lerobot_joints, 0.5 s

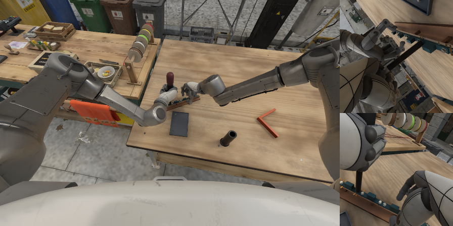R joints 74 47 -117 97 3 -20 119, 620 -89 37, -10 24 -97, 92 39 0, 21, tips 15 25 122, 17 77 123, 6 47 80, -11 43 72. L joints 71 30 -120 100 -30 -82 42, 644 31 134, 94 34 -8, -33 94 12, 0, tips 23 -68 113, 22 -45 68, 6 -43 69, -11 -41 63. Torso joints 755. Base. Head 0 58. Camera 125 -1 679, 53 0 -85, 0 -100 0
{"right_j1.pos": 73.8, "right_j2.pos": 47.4, "right_j3.pos": -116.7, "right_j4.pos": 97.5, "right_j5.pos": 2.9, "right_j6.pos": -20.4, "right_j7.pos": 119.0, "right_grip.pos": 20, "right_thumb_x.pos": 15.5, "right_thumb_y.pos": 24.8, "right_thumb_z.pos": 121.9, "right_index_x.pos": 17.4, "right_index_y.pos": 77.0, "right_index_z.pos": 123.1, "right_middle_x.pos": 6.4, "right_middle_y.pos": 46.8, "right_middle_z.pos": 79.9, "right_ring_x.pos": -10.6, "right_ring_y.pos": 43.2, "right_ring_z.pos": 71.6, "left_j1.pos": 70.9, "left_j2.pos": 29.5, "left_j3.pos": -120.2, "left_j4.pos": 100.1, "left_j5.pos": -29.6, "left_j6.pos": -81.6, "left_j7.pos": 41.9, "left_grip.pos": 0, "left_thumb_x.pos": 23.4, "left_thumb_y.pos": -68.3, "left_thumb_z.pos": 112.5, "left_index_x.pos": 22.2, "left_index_y.pos": -45.2, "left_index_z.pos": 68.4, "left_middle_x.pos": 5.8, "left_middle_y.pos": -43.4, "left_middle_z.pos": 69.1, "left_ring_x.pos": -11.2, "left_ring_y.pos": -40.6, "left_ring_z.pos": 63.2, "t1.pos": 755.2, "forward.pos": 0.0, "left.pos": 0.0, "turn_left.pos": 0.0, "pan.pos": 0.0, "tilt.pos": 58.1}

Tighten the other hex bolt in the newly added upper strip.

{"right_j1.pos": 73.8, "right_j2.pos": 47.4, "right_j3.pos": -116.7, "right_j4.pos": 97.4, "right_j5.pos": 3.0, "right_j6.pos": -20.4, "right_j7.pos": 119.0, "right_grip.pos": 20, "right_thumb_x.pos": 15.5, "right_thumb_y.pos": 24.2, "right_thumb_z.pos": 121.7, "right_index_x.pos": 17.5, "right_index_y.pos": 77.1, "right_index_z.pos": 123.0, "right_middle_x.pos": 6.4, "right_middle_y.pos": 46.8, "right_middle_z.pos": 80.0, "right_ring_x.pos": -10.6, "right_ring_y.pos": 43.2, "right_ring_z.pos": 71.7, "left_j1.pos": 70.6, "left_j2.pos": 29.2, "left_j3.pos": -120.4, "left_j4.pos": 99.5, "left_j5.pos": -29.8, "left_j6.pos": -81.6, "left_j7.pos": 41.8, "left_grip.pos": 0, "left_thumb_x.pos": 24.4, "left_thumb_y.pos": -70.9, "left_thumb_z.pos": 110.8, "left_index_x.pos": 22.1, "left_index_y.pos": -45.2, "left_index_z.pos": 67.4, "left_middle_x.pos": 5.8, "left_middle_y.pos": -50.4, "left_middle_z.pos": 64.9, "left_ring_x.pos": -11.5, "left_ring_y.pos": -43.7, "left_ring_z.pos": 60.1, "t1.pos": 755.1, "forward.pos": 0.0, "left.pos": 0.1, "turn_left.pos": 0.0, "pan.pos": 0.0, "tilt.pos": 58.0}
